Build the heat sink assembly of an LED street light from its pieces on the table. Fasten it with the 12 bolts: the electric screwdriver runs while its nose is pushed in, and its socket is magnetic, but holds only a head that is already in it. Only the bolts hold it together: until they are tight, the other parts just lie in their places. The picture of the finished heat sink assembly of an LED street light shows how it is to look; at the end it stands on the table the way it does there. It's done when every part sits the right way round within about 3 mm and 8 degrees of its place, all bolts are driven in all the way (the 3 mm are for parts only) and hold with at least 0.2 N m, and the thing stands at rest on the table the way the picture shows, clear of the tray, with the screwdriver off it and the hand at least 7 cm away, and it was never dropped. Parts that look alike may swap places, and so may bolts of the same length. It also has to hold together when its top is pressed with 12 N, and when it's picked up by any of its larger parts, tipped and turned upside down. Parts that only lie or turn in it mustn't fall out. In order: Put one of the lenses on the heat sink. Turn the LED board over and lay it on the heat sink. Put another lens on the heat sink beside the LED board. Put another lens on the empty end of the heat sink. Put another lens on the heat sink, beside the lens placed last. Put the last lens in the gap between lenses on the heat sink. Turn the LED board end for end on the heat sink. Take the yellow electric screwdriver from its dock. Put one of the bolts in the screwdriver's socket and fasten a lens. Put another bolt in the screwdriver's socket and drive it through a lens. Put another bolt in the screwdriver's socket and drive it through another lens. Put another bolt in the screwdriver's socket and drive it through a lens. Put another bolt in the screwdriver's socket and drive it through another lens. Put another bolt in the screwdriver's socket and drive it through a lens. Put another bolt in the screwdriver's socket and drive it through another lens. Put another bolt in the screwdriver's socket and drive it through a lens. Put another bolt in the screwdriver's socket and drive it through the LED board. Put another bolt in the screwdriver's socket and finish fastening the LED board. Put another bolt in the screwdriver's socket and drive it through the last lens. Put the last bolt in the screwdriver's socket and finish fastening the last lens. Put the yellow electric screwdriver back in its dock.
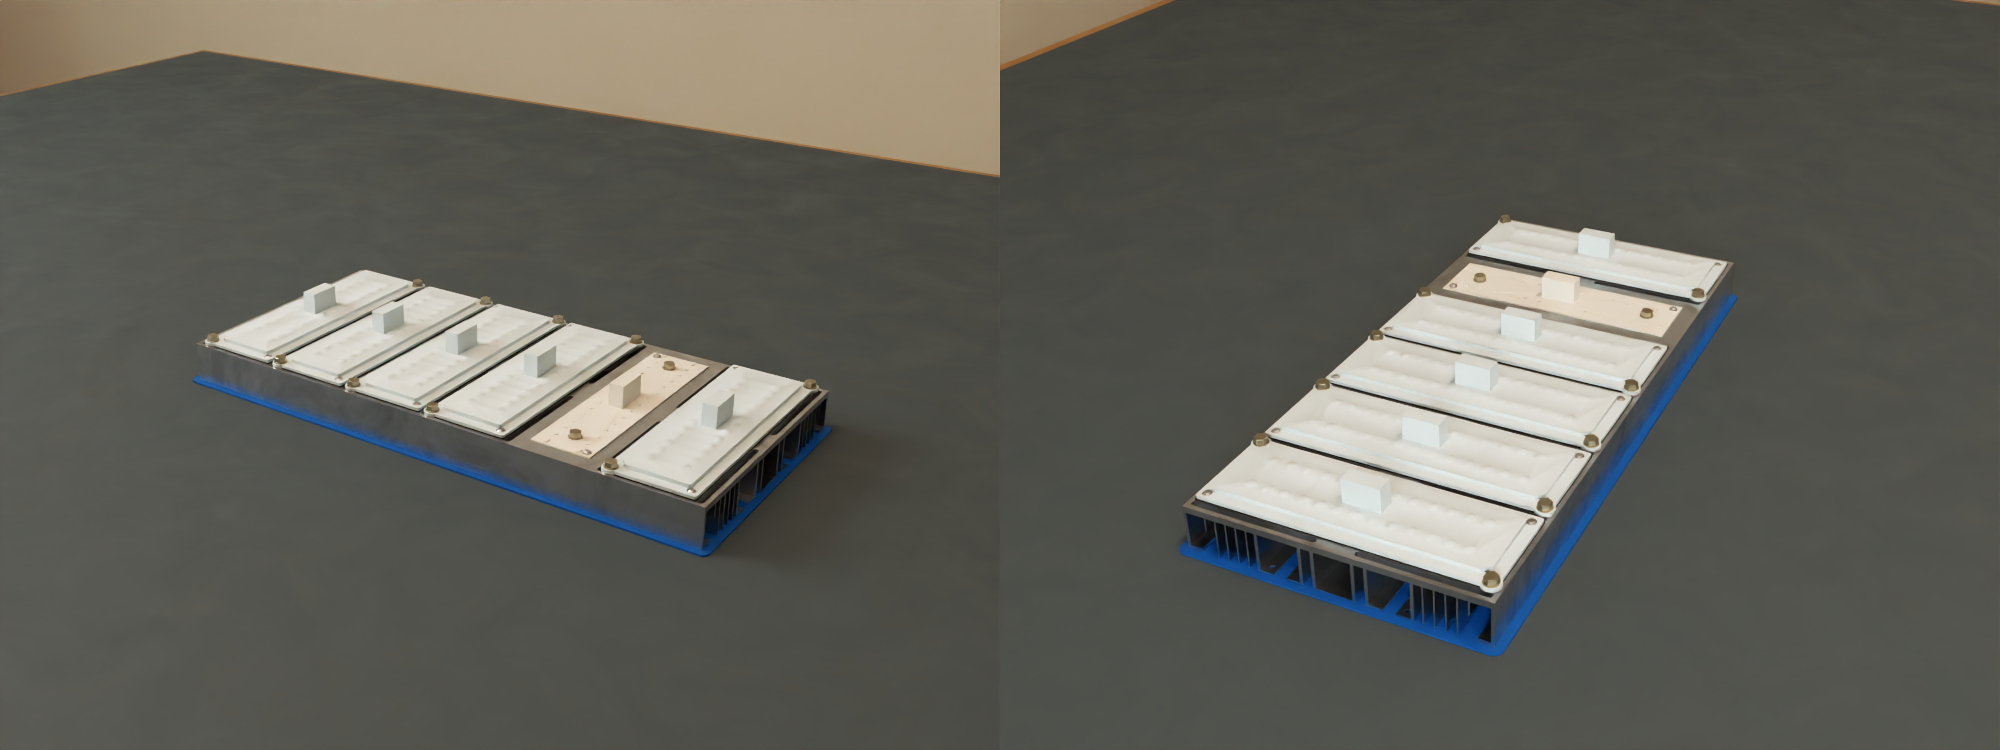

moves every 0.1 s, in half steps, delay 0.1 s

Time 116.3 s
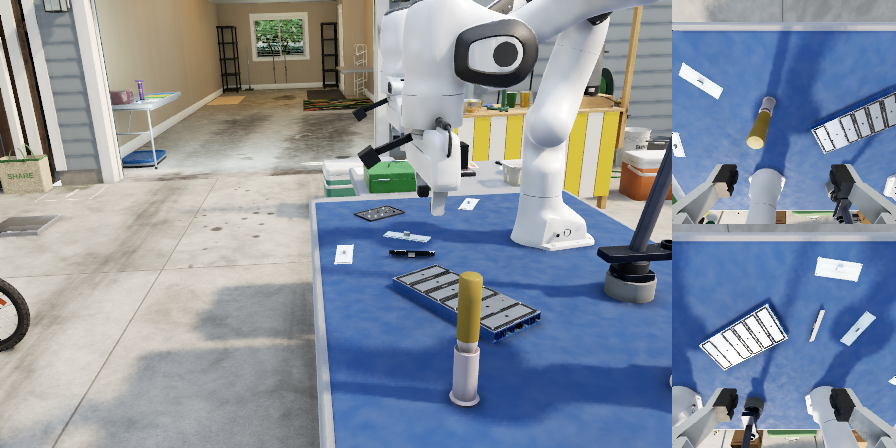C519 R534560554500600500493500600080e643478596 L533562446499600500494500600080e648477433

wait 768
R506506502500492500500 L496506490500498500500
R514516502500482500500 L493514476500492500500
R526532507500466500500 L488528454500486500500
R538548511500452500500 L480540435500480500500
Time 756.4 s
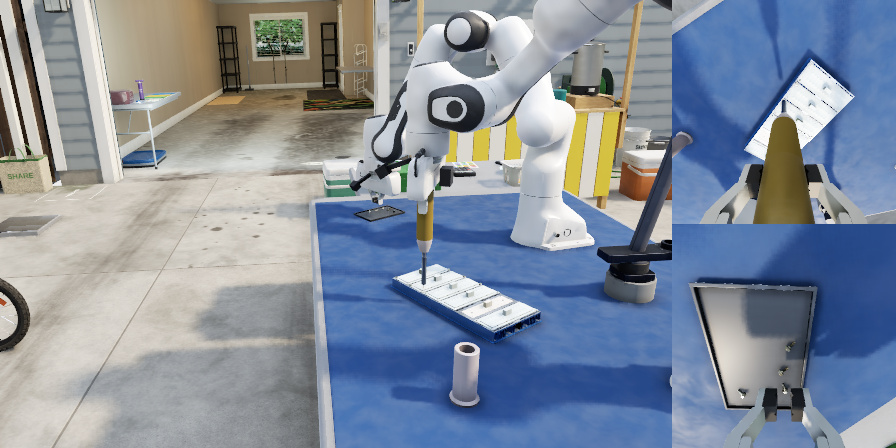C519 R529634687500600500442500581011e594498644 L544587518499600500536500593035e625483448

hold
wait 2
L504504498
L506510496
L504512498
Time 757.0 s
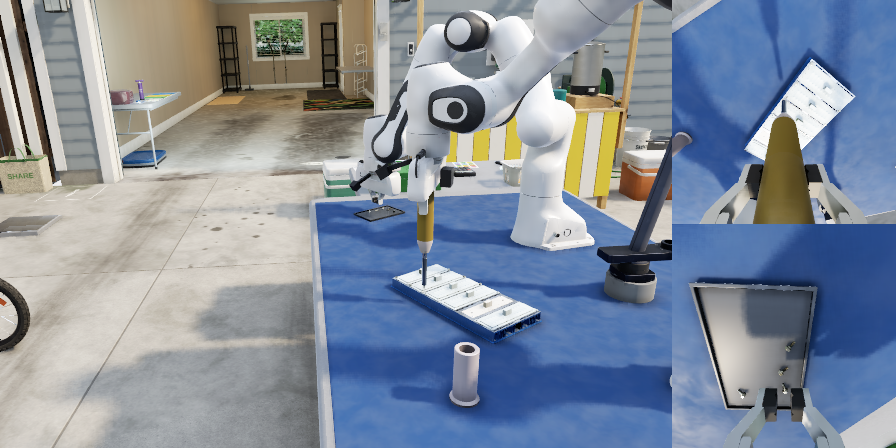C519 R529634687500600500442500581011e594498644 L544588517499600500536500593035e625483448

L502510500
L500508500
L500504500
L500502500
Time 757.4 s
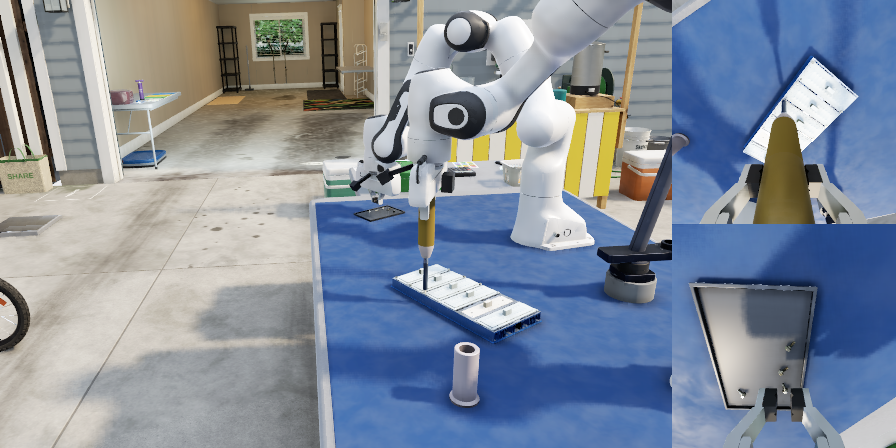C519 R529634687500600500442500581011e594498644 L545590517499600500536500593035e624483449

L500502500
L500502500
hold
hold
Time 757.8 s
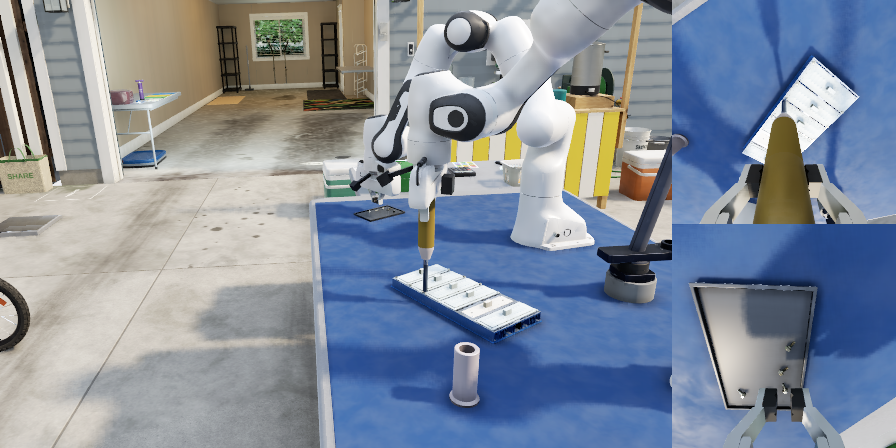C519 R529634687500600500442500581011e594498644 L545591517499600500536500593035e624483449

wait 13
R500500500500502500500 L500500500
R502500500500512500500 L500504500
R504500498500524500500 L500508500
R510498494500540500500 L500512500
R514498492500554500500 L500516500
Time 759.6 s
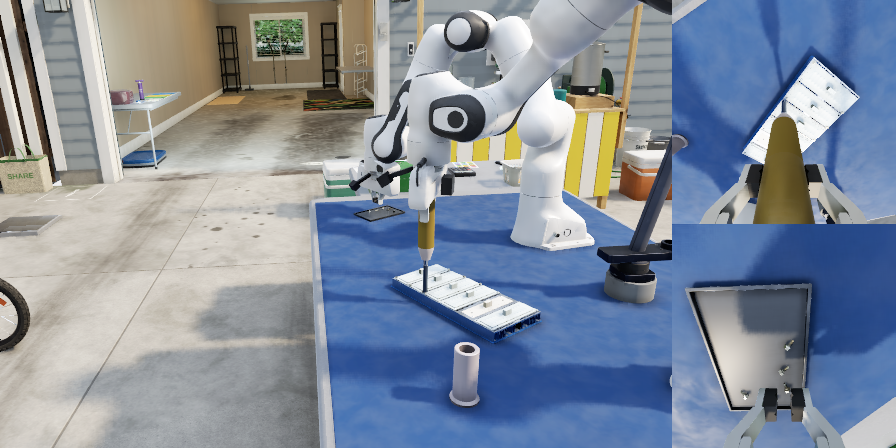C519 R530634687500600500452500588011e594498643 L545592517500600500536500593035e623483449

R516500493500564500500 L498514500
R518500495500570500500
R518498493500570500500
R518498493500570500500
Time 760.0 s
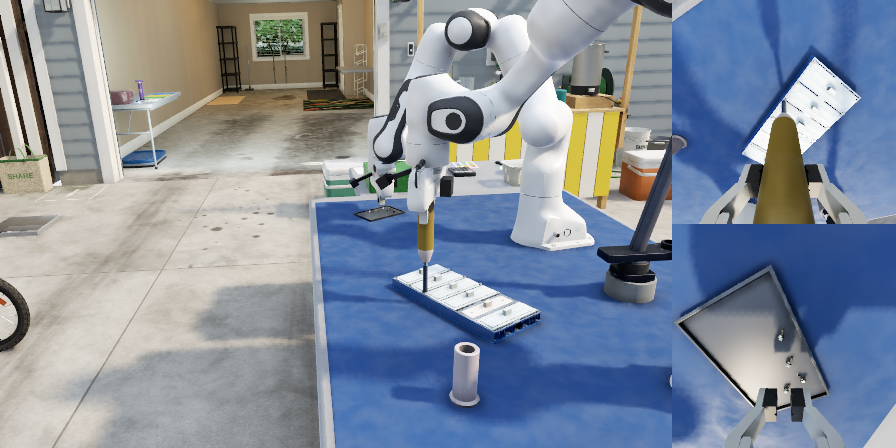C519 R534634686500600500500500600011e594496639 L544592518500600500536500593035e622484449

R518500493500570498500
R520500493500570498500 L502512498
R522498491500570500500
R526500489500570500500
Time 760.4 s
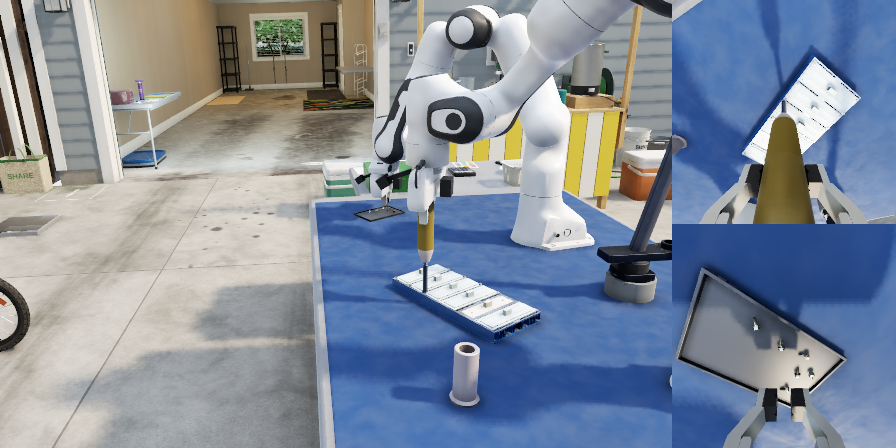C519 R537634684500600500545500589011e593495635 L544593517500600500536500593035e622484449

R524500491500568500500
R520502493500568498500
R512502494500564498500
R506502494500554500500 L502512498
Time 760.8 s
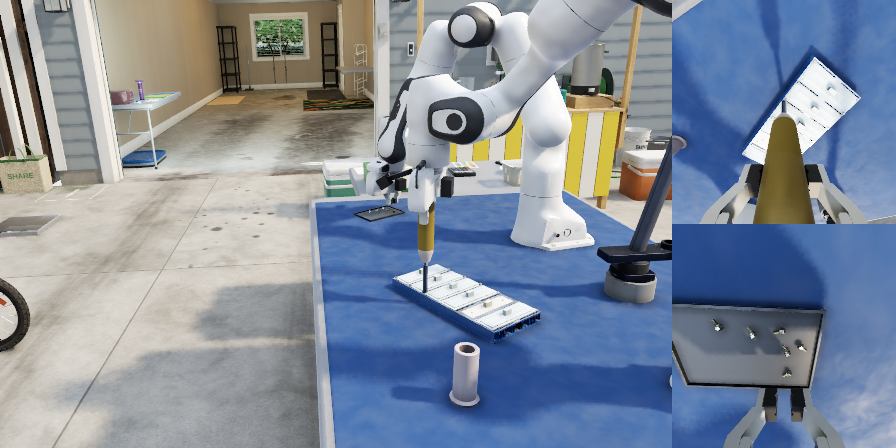C519 R542633682500600500584500554011e593494631 L544593517500600500536500593035e622484449

R504502496500536500500
R504504498500520500500
R502504500500510500500
hold
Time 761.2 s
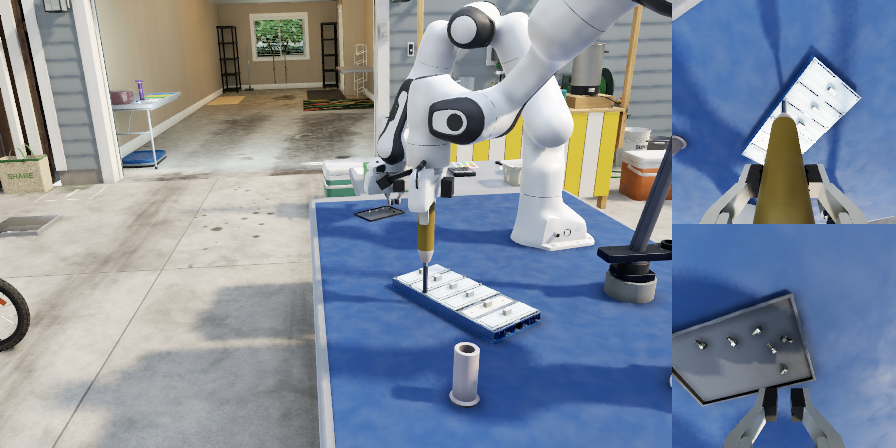C519 R544634681500600500596500526011e592494629 L544593517500600500536500593035e622484449

L500512498
hold
hold
hold
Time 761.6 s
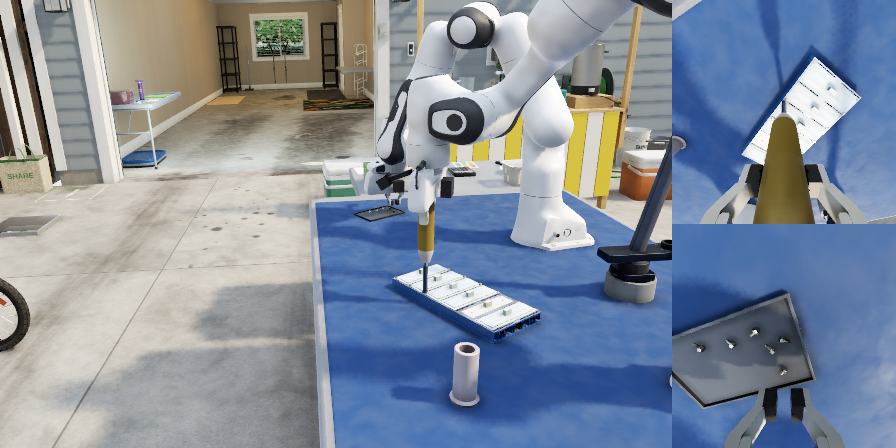C519 R544634681500600500597500525011e592494629 L544593517500600500536500593035e622484449

hold
hold
L502512498
hold
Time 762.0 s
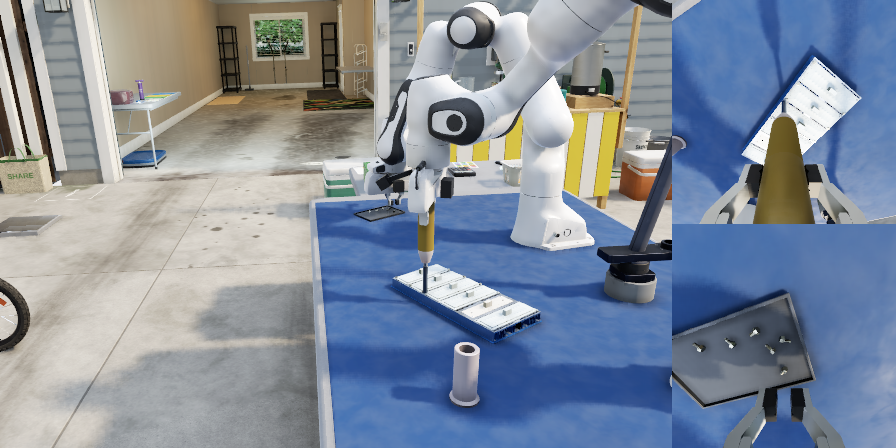C519 R544634681500600500597500525011e592494629 L544593517500600500536500593035e622484449

hold
hold
hold
hold
